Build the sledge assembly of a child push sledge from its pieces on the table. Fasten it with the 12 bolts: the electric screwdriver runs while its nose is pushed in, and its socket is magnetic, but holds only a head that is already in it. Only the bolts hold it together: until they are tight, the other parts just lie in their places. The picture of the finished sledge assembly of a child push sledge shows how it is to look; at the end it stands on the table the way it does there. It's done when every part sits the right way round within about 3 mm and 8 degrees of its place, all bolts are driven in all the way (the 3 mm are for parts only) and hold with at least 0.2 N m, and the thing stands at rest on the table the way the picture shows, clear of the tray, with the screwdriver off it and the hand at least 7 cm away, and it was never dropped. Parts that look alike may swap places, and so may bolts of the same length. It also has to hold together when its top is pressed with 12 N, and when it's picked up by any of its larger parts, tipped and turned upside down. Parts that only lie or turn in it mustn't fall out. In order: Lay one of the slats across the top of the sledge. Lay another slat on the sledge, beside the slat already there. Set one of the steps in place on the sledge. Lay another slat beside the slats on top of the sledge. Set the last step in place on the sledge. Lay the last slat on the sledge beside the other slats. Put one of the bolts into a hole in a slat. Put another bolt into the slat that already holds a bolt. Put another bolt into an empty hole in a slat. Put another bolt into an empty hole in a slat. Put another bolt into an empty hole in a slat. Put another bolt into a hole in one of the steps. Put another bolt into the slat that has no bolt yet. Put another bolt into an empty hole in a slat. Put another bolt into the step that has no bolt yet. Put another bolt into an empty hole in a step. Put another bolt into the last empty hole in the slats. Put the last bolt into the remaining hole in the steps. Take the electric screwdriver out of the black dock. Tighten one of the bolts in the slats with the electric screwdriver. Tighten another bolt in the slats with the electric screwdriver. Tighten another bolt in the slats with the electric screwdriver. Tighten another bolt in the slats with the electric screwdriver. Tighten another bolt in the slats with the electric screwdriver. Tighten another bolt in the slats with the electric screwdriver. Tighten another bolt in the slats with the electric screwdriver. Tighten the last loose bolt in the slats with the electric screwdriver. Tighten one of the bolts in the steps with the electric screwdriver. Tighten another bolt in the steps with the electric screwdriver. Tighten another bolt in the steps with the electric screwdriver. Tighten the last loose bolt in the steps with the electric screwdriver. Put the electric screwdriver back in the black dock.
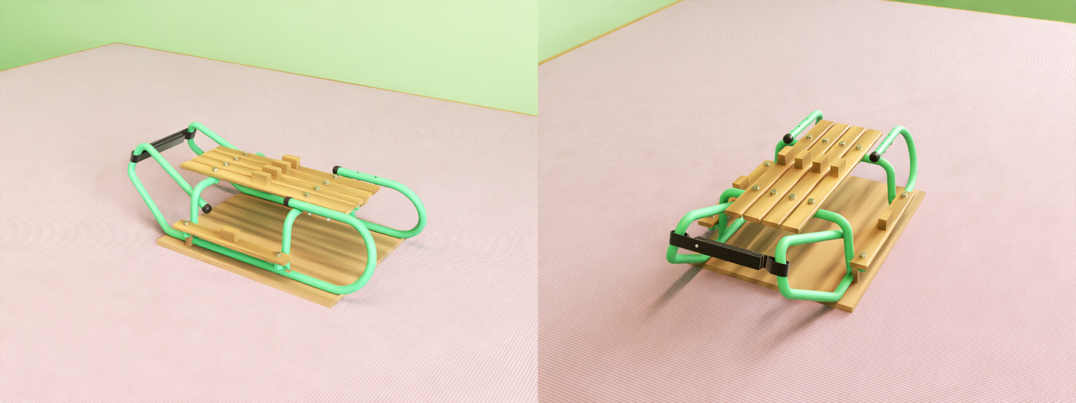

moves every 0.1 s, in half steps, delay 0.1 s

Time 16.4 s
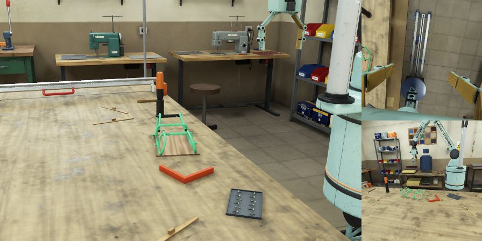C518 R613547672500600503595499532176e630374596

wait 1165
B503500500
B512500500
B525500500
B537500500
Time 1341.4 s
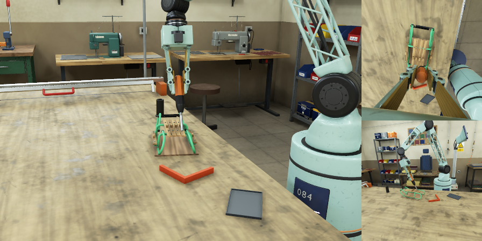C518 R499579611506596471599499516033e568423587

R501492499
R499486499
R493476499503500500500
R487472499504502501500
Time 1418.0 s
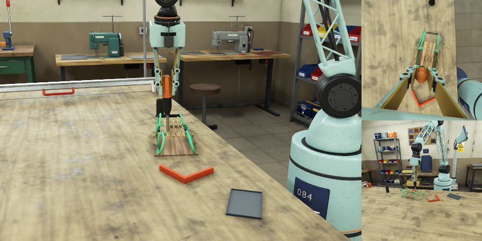C518 R488574589499598518599498515033e576414557

hold
hold
R500506500
hold
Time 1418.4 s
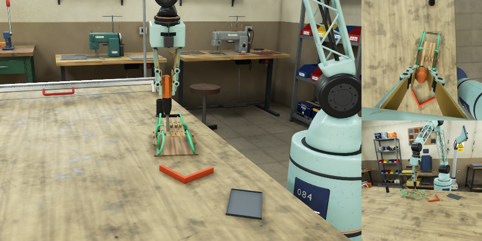C518 R488575589499598518599498515033e576414557

hold
hold
hold
hold
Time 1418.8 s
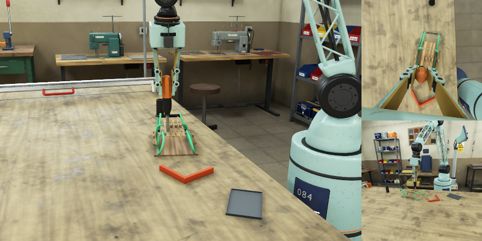C518 R488575589499598518599498515033e575414557

R501506501
hold
hold
hold
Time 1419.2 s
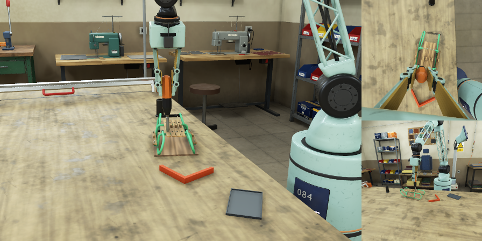C518 R488575589499598518599498515033e575415557

hold
hold
hold
hold
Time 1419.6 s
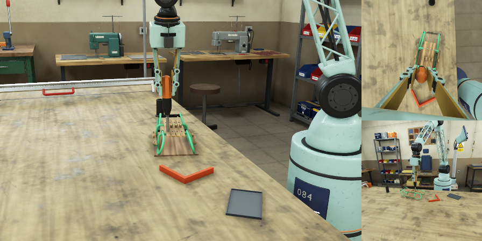C518 R488575589499598518599498515033e575414557

R501506501
hold
hold
hold
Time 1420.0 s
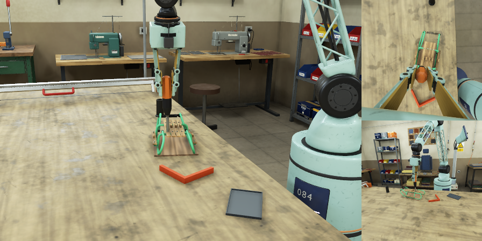C518 R488575589499598517599498515033e575415558

hold
hold
hold
hold
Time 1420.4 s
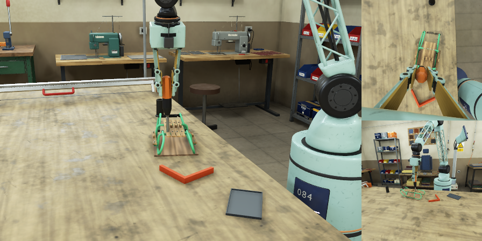C518 R488575589499598517599498515033e575415558

hold
hold
hold
hold
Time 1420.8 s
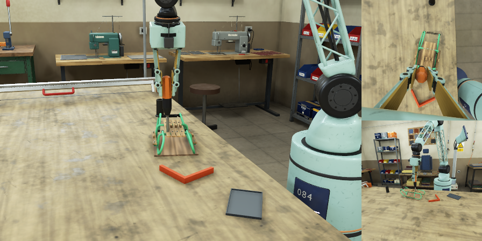C518 R488575589499598518599498515033e575415558

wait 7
R500500500
R500498500
R500498500
R501498501
hold
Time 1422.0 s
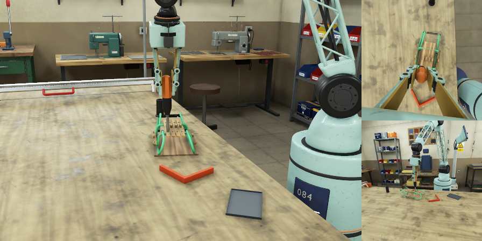C518 R488575589499598518599498515033e576414557

hold
hold
hold
hold
hold
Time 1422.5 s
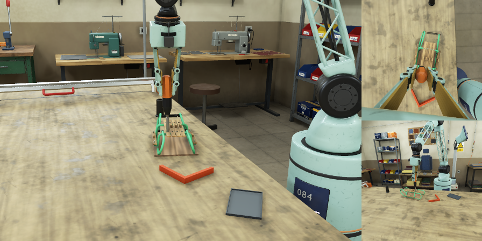C518 R488574589499598518599498515033e576414557

hold
hold
hold
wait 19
R499500507499500499500
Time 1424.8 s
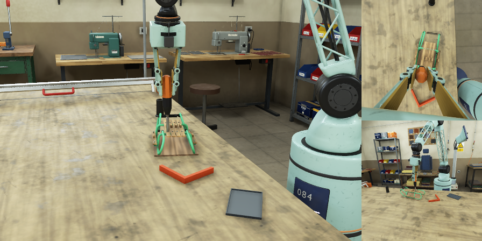C518 R488574589499598518599498515033e576414557

R498502514496500499500
R497502519493500499500
R497504521493500499500
R497504524493500499500
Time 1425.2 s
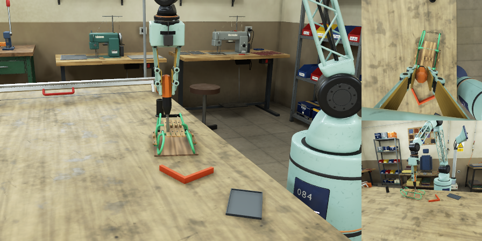C518 R487575592500599510599498516033e574415562

R497504527490502499500
R499506526490502499500
R497506524493500499500
R498506523493500499500
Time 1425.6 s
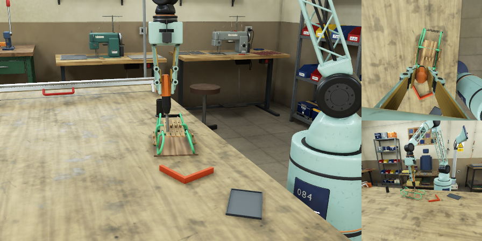C518 R487575597502600497599499515033e570418569

R499508526493500499500
R499508526493500499500
R498508523493500499500
R497508524493500499500
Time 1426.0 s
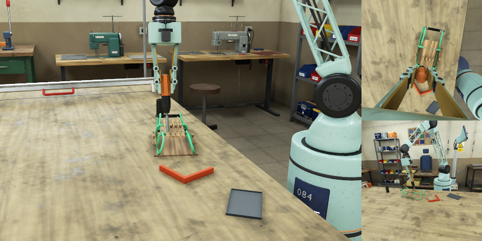C518 R486576602502599486599500516033e567420576

R498508523493500499500
R497508521494500500500
R500508518494500500500
R499508516496500499500
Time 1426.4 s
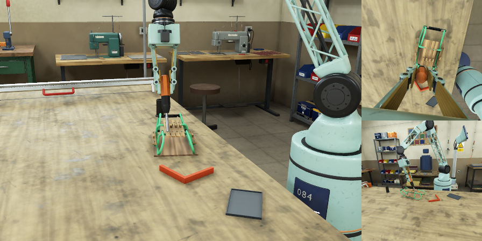C518 R486578607504596474599500516033e561425586

R499506510497502500500
R499502504
R500498500
R500494500
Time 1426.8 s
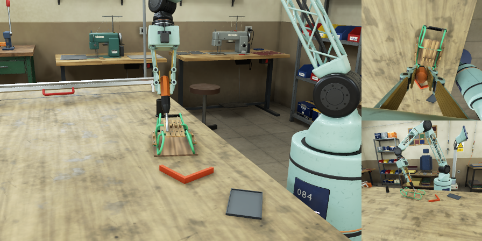C518 R486579609504595470599500515033e560427588

R500492500
R496488507
R488482519
R479484535501500499500
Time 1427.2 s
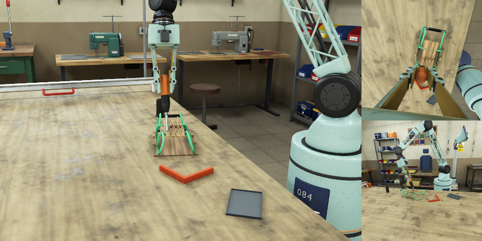C518 R485577610504596472599501515033e561426587

R471492547503500500500
R467498551504500501500
R469496553
R469494550506500503500
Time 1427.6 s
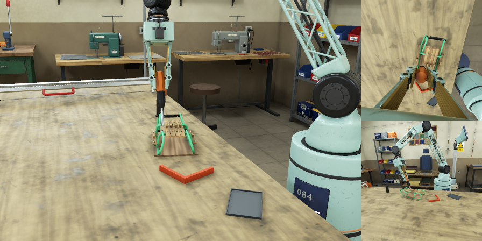C518 R480576618505596473599500515033e558429591

R467496551506500503500
R469496550506500503500
R470498551506500503500
R477510538
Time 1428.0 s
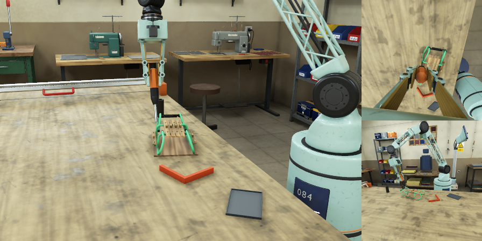C518 R472575631504597477599500516033e552434597

R484526524503502503500
R493536510
R500530503
R501520501501500501500
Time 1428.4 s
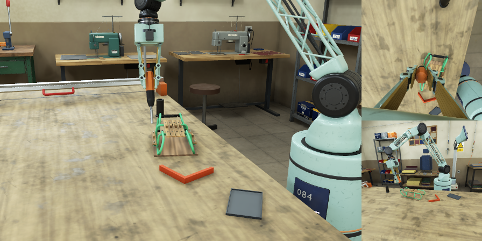C518 R469581635503598478599500515033e549438600

R500512500
hold
R500500500
hold
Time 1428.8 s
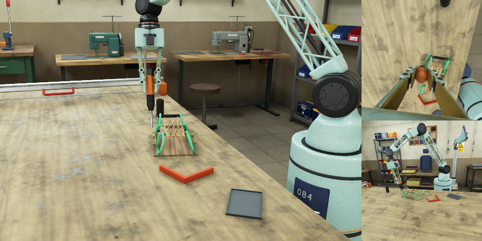C518 R469584635503598479599501515033e548438601

hold
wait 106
R504500493
R509504484
R508506483
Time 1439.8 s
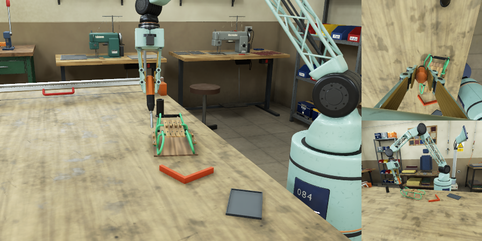C518 R469584634503598479599501515033e549437600

R505506488
R504504493
R503504497
hold
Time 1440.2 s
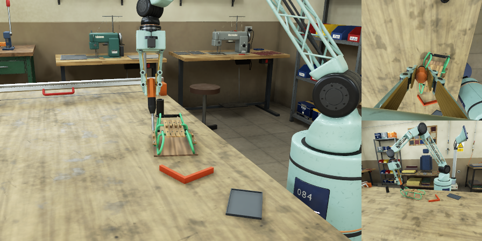C518 R471586632502598479599501515033e549437599

R500500497
hold
R500498497
R500498497
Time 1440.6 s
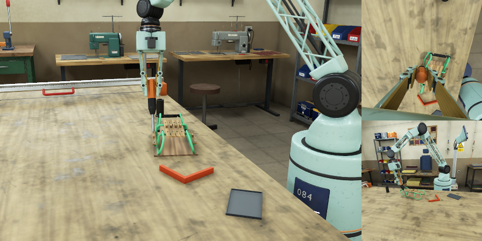C518 R471587632503598479599501515033e549437599

R501498496
R502496491503500500500
R502494486506500500500
R502494480508500500500
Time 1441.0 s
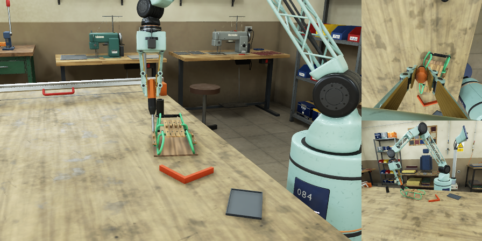C518 R471586631502598481599501515033e549436598

R504492477511500499500
R504492474513500501500
R504494474513498501500
R504494474513498501500
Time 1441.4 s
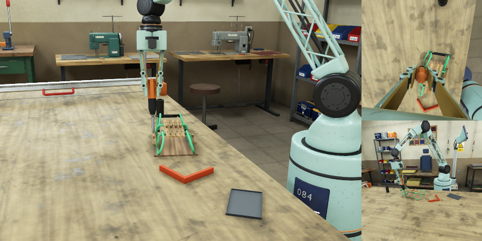C518 R472585625500600493599501515033e553430587

R504494474514500499500
R503494473514500499500
R503496476511500499500
R503496479511500499500
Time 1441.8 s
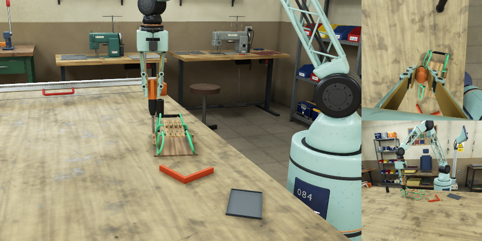C518 R472584620499600507599500515033e557426578

R504496477511500499500
R502498480510500498500
R501498487507500498500
R500498494504500498500
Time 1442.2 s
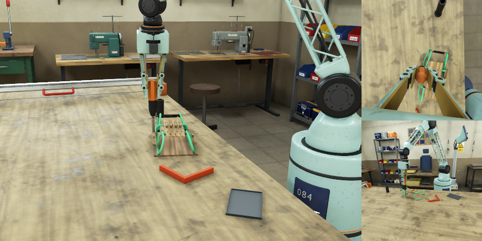C518 R473584616498599516599500515033e558424573

R500498500
R500498503
hold
hold
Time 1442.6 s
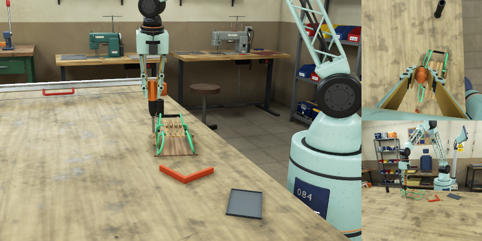C518 R473584616498599517599499515033e558424573

R500500500
hold
hold
hold
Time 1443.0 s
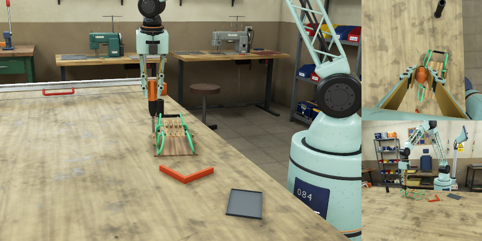C518 R473584615498599517599499515033e558424573

hold
hold
hold
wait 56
R500502500
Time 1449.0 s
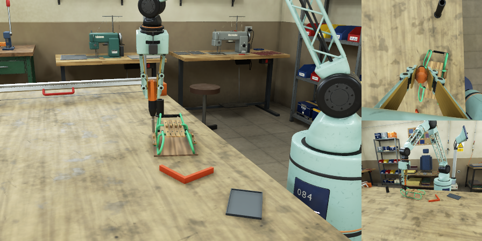C518 R473584616498599517599499515033e558424573

R500504500
R500506500
R501508501
hold
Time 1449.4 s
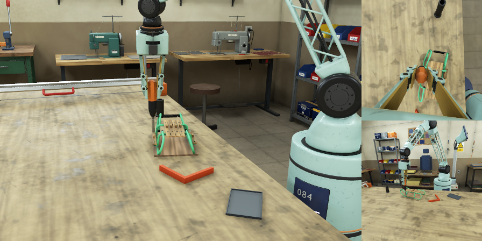C518 R473585615498599517599499515033e557424573

R501506501
R500506500
hold
hold
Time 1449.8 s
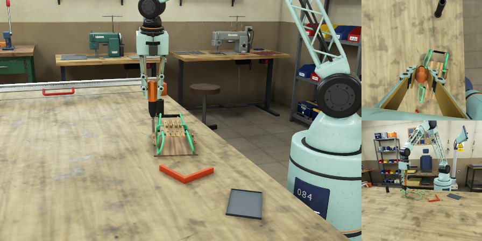C518 R473585615498599517599499515033e557424573

hold
R501506501
hold
hold
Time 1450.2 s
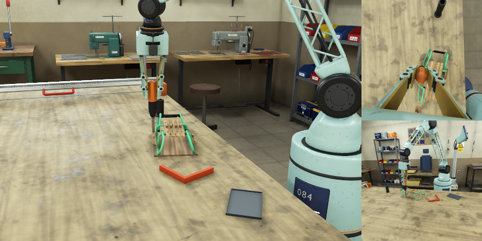C518 R473585616498599517599499515033e557424573

hold
hold
R500506500
hold
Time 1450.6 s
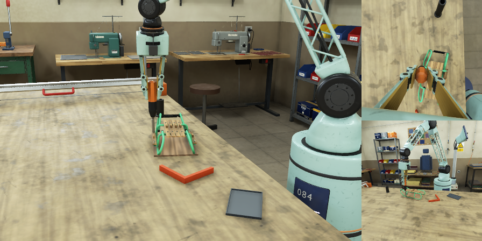C518 R473585615498599517599499515033e557425573

hold
hold
hold
hold
